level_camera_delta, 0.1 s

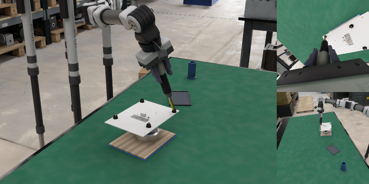R 80 418 1086, 33 90 28, -76 43 -49, 36. Base. Camera 670, 0 40 92, 100 1 0

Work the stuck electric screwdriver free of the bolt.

R492517497502501497464 B500500500
